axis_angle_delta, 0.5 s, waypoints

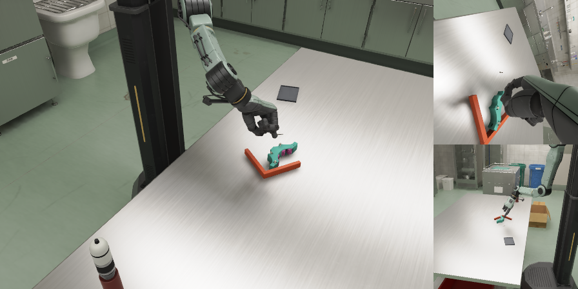R 455 -268 838, 42 -28 -86, 34 93 -14, 0, tips 42 93 113, 37 132 145, 7 48 78, -13 45 71. Base. Camera 694 -1130 1542, -33 71 -63, 91 41 -1

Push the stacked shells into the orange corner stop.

position: 6.6 4.6 1.6; rotation: -0.47 0.85 0.24 19.1; thumb: 0.0 0.0 0.0; index: 0.0 0.0 -0.1; middle: 0.0 0.0 0.0; ring: 0.0 0.0 0.0
base: 0.0 0.0 0.0
